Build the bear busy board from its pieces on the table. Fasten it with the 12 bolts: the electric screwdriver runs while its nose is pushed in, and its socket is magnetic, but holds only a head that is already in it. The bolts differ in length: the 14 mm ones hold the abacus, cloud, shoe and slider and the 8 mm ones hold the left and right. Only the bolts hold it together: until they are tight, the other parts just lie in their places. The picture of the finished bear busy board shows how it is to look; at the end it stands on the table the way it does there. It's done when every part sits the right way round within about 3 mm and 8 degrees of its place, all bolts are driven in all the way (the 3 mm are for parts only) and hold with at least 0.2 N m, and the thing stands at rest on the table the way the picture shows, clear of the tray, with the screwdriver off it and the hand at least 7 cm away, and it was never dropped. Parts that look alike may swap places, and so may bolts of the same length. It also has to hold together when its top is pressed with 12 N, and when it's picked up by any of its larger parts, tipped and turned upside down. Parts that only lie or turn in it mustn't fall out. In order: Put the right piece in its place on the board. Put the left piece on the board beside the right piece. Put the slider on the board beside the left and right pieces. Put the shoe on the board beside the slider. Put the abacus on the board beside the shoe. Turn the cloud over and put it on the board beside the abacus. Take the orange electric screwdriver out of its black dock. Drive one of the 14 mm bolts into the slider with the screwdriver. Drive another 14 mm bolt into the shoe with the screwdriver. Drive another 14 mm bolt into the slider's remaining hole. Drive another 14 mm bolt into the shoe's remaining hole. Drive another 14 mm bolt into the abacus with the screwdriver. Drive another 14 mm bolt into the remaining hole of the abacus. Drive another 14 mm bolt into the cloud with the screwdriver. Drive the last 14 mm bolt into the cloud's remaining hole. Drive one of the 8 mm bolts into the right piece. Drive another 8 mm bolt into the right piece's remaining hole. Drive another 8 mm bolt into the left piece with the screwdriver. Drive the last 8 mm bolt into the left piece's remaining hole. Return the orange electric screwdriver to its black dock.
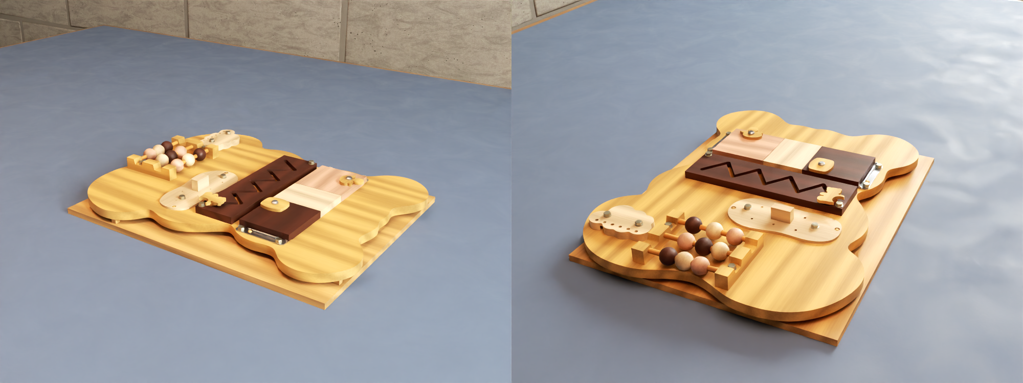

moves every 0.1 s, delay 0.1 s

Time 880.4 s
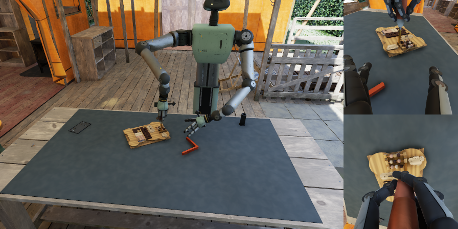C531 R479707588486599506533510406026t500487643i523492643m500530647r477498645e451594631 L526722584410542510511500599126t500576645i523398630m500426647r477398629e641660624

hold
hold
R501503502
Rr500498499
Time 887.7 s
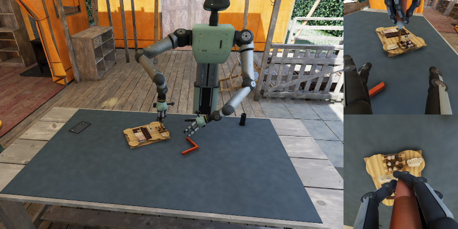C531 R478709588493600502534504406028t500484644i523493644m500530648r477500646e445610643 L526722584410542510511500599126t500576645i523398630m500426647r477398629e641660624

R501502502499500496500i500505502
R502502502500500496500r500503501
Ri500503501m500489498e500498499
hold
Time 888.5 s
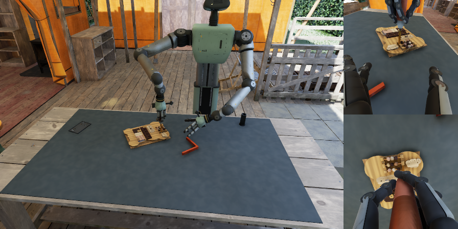C531 R478709588498600501534501406028t500483644i523495644m500528648r477500645e444609645 L526722584410542510511500599126t500576645i523398630m500426647r477398629e641660624

hold
hold
hold
hold
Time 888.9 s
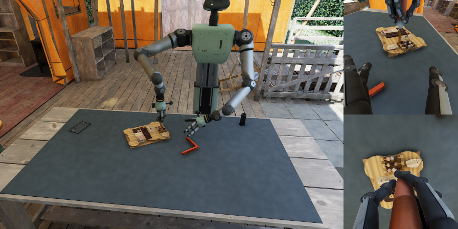C531 R478709588498600501534501406028t500483644i523495644m500528648r477500645e444609645 L526722584410542510511500599126t500576645i523398630m500426647r477398629e641660624

hold
hold
hold
Ri500502501
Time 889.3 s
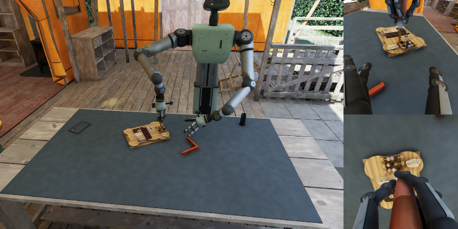C531 R478709588498600501534501406028t500483644i523495644m500528648r477500645e444609645 L526722584410542510511500599126t500576645i523398630m500426647r477398629e641660624

hold
hold
hold
hold
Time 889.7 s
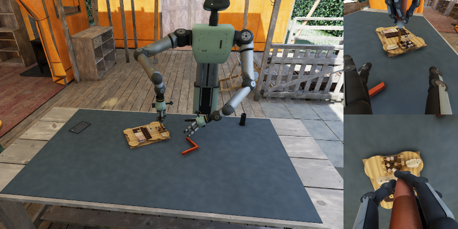C531 R478709588498600501534501406028t500483644i523495644m500528648r477500645e444609645 L526722584410542510511500599126t500576645i523398630m500426647r477398629e641660624

hold
hold
hold
hold
Rm500490498
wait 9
Rt500503499i500501500
R502500503t500512495i500497498m500485497r500499500
R502497502t500522489i500492495m500479494r500494497
R504497499503500500500t500529483i500488493m500474492r500489494
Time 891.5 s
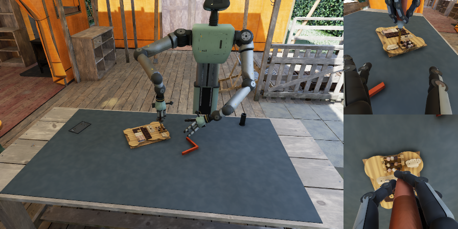C531 R478708588498600501534501406027t500483644i523494644m500528648r477499645e444608645 L526722584410542510511500599126t500576645i523398630m500426647r477398629e641660624

R507499494508500502500r500490495e517497471
R509500489512499504500t500528484i500491495r500492496e529495455
R510500484515499506500i500494496m500473491e541495447
R511502483516500506500i500496498e551496445
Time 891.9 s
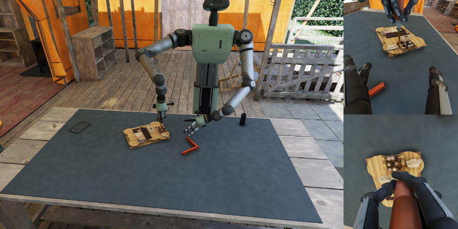C531 R480708585493599514534515407026t500485643i523490641m500528648r477497644e455607628 L526722584410542510511500599126t500576645i523398630m500426647r477398629e641659624

R512504484516500506500e559494447 Le498500498
R510504486514500506500e562495453
R508503488512500505500
R506500492507500502500e543499478
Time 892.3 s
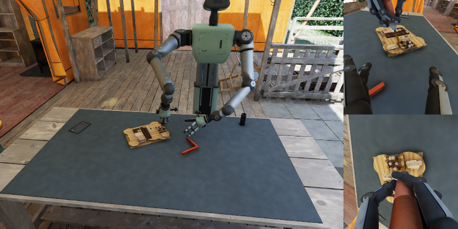C531 R483709578483592536531540413026t500484643i523490641m500528648r477497644e480605609 L526722584410542510511500599126t500576645i523398630m500426647r477398629e641659624

R503497497i500496498r500494497
R501489501e501488497
R500480503
R500475502e496477498
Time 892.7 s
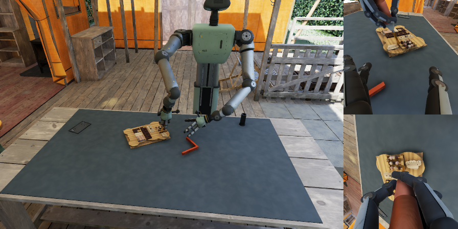C531 R484707576482590540530544415026t500485643i523491642m500528648r477497644e482600607 L526722584410542510511500599126t500576645i523398630m500426647r477398629e641659624

R501475502i500496498e499476498
R501482501m500472491 Le497498498
R501492502
hold
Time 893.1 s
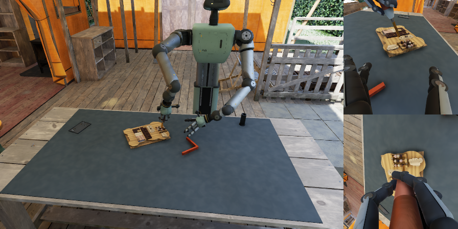C531 R484699577482590540530543415026t500485643i523491642m500528648r477497644e480593607 L526722584410542510511500599126t500576645i523398630m500426647r477398629e641660624

hold
hold
R501498501r500495498
Ri500497498
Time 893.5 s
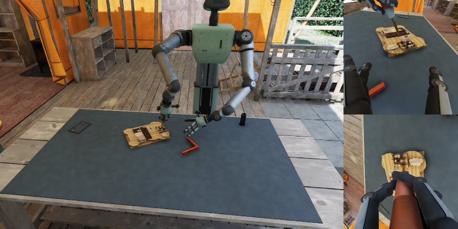C531 R484699577482590540530543415026t500485643i523491642m500528648r477497644e480593607 L526722584410542510511500599126t500576645i523398630m500426647r477398629e641660624

hold
hold
Rm500472490r500494497
hold
Ri500497499
hold
Rm500471490
Rr500495497
hold
Rr500495498
Rt500527484
hold
hold
hold
hold
hold
hold
hold
hold
hold
Rr500495498
hold
hold
Ri500497499
hold
hold
Ri500497498
hold
Rm500471489
hold
Rr500496498
hold
Ri500498499
hold
hold
hold
Rm500470489
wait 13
Ri500498500
hold
hold
Rr500497499
Ri500497498
hold
hold
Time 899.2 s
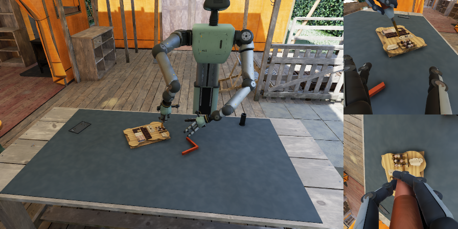C531 R484699577482590540530543415026t500485643i523492643m500529648r477498645e481593607 L526722584410542510511500599126t500576645i523398630m500426647r477398629e641660624

Rr500496498
Ri500498499
hold
hold
Rr500497499
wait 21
Rm500469488
hold
hold
hold
hold
hold
hold
hold
hold
hold
hold
Ri500499499
Rr500497499
B500499500
B500495500
B500489500
Ri500499500 B500483500
B500477501
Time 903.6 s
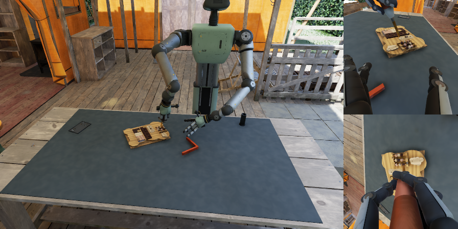C531 R481699577482590540530544415026t500485643i523492643m500529648r477498645e476593607 L523722584410542510511500599126t500576645i523398630m500426647r477398629e637660624

B500471501
B500467501
Ri500498499 B500462500
B500457500
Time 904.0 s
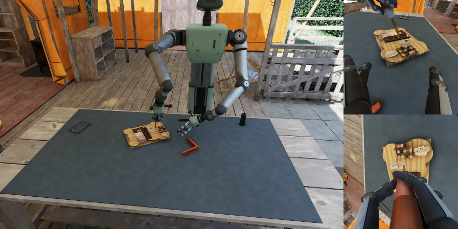C531 R468699578482590540531544415026t500485643i523492643m500529648r477498645e462593609 L510722585410542510511500599126t500576645i523398630m500426647r477398629e623660626

B501453501
B501448501
B500444501
B500442501
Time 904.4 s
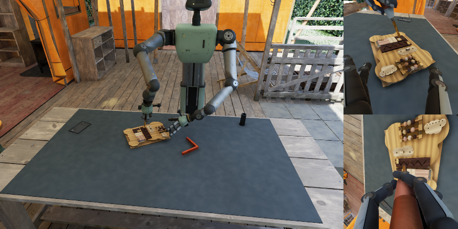C531 R447699580482590540531544415026t500485643i523492643m500529648r477498645e440593610 L489722587410542509510500599126t500576645i523398630m500426647r477398629e601660628

B501439501
B501436501
B500434501
B500432502
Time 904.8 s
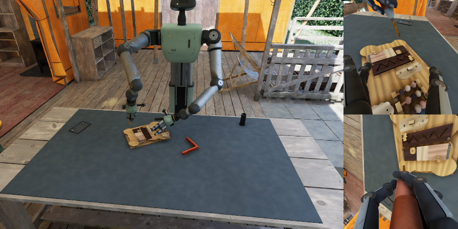C531 R419699582482590540531543415026t500485643i523492643m500529648r477498645e412593613 L461722589410542509510500599126t500576645i523398630m500426647r477398629e573660631

B500431502
B500431501
B501430501
B501431501
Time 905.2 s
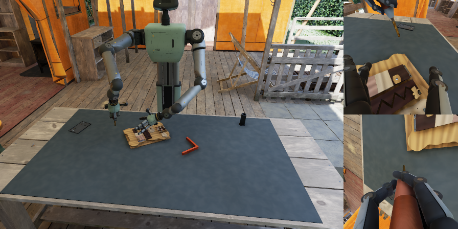C531 R389699585482590539531543416026t500485643i523492643m500529648r477498645e382593615 L431722592410542509510500600126t500576645i523398630m500426647r477398629e543660634

Ri500499500 B500431501
B500434501
B501435501
Ri500498499 B501437501
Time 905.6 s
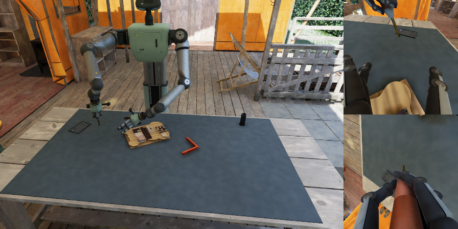C531 R359699587482590539532543416026t500485643i523492644m500529648r477498645e352593617 L401722594410542508509500600126t500576645i523398630m500426647r477398629e513660637

B500440501
B500442501
B500447501
B500451501
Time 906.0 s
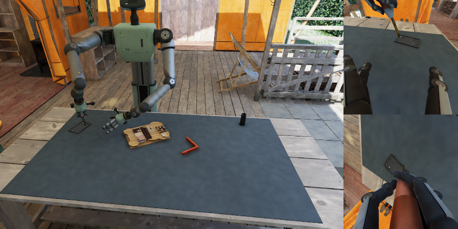C531 R334699588481590539532543416026t500485643i523492643m500529648r477498645e327593619 L375722596410542508509500600126t500576645i523398630m500426647r477398629e488660639

B500454501
B501459501
B501465501
B500469501
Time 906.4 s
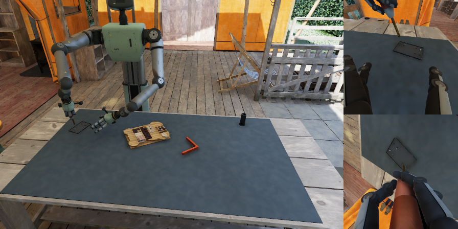C531 R315699590481590539532543416026t500485643i523492643m500529648r477498645e309593620 L356722598410542508509500600126t500576645i523398630m500426647r477398629e470660640

B500474500
B500480500
B500486500
B500491500
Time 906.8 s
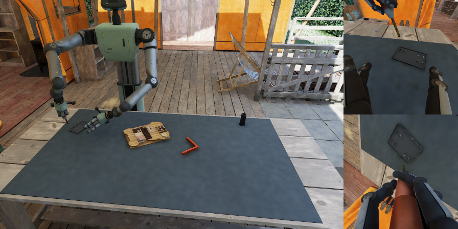C531 R304699590481590539532543416026t500485643i523492643m500529648r477498645e300593621 L346722598410542508509500600126t500576645i523398630m500426647r477398629e461660641

hold
hold
hold
hold
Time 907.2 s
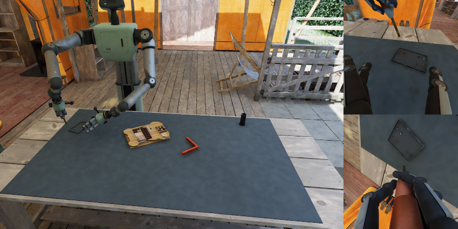C531 R303699590481590539532543416026t500485643i523492643m500529648r477498645e299593621 L345722598410542508509500600126t500576645i523398630m500426647r477398629e460660641

hold
hold
Rm500469487
hold
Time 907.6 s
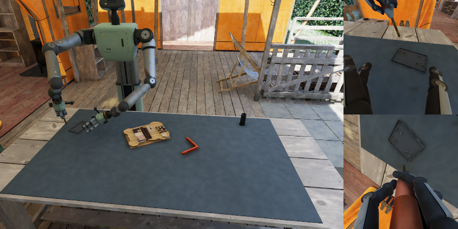C531 R303699590481590539532543416026t500485643i523492643m500529648r477498645e299593621 L345722599410542508509500600126t500576645i523398630m500426647r477398629e460660641

hold
Rt500526485
hold
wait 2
R500499503498500499500
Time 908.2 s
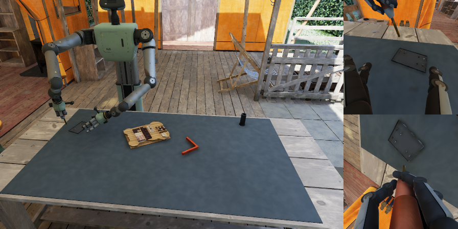C531 R303699590481590539532543416026t500485643i523492643m500529648r477498645e299593621 L345722599410542508509500600126t500576645i523398630m500426647r477398629e460660641

R499501506495500497500
R497505513490500494500e464492519
R496509519484500491500 Le498499498
R495511522482500489500e442496543
